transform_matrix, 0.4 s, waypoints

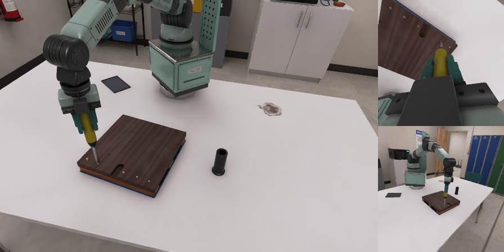R 525 337 216, 0 0 -100, 99 -17 0, 30. Camera 597 930 684, -45 -62 -65, -83 55 5
matrix: 0.171 0.985 0.001 0.525 0.985 -0.171 0.000 0.337 0.000 0.001 -1.000 0.216; gripper: 0.030

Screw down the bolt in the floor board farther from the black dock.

matrix: -0.212 0.977 0.001 0.525 0.977 0.212 -0.001 0.337 -0.001 0.000 -1.000 0.216; gripper: 0.000
